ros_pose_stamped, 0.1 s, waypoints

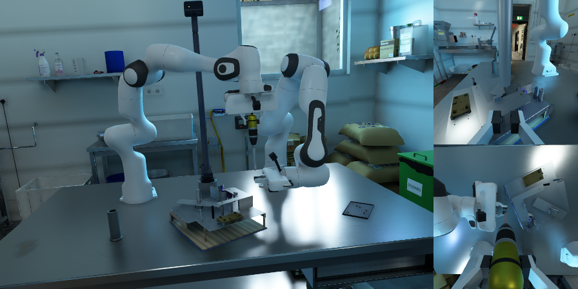R 415 170 403, 3 1 -100, -1 -100 -1, 34. L 419 180 165, -9 -100 1, -100 9 0, 12. Camera 1630 -83 572, -98 9 -20, 10 99 -6
right_pose: {position: {x: 0.4150, y: 0.1702, z: 0.4027}, orientation: {x: -1.000, y: 0.003, z: -0.013, w: 0.006}}
right_gripper: {position: 0.0345}
left_pose: {position: {x: 0.4189, y: 0.1802, z: 0.1651}, orientation: {x: 0.476, y: -0.520, z: 0.481, w: 0.522}}
left_gripper: {position: 0.0115}

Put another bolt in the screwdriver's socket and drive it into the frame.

right_pose: {position: {x: 0.4123, y: 0.1677, z: 0.4022}, orientation: {x: -1.000, y: 0.004, z: -0.016, w: 0.005}}
right_gripper: {position: 0.0245}
left_pose: {position: {x: 0.4199, y: 0.1846, z: 0.1643}, orientation: {x: 0.476, y: -0.522, z: 0.480, w: 0.520}}
left_gripper: {position: 0.0145}
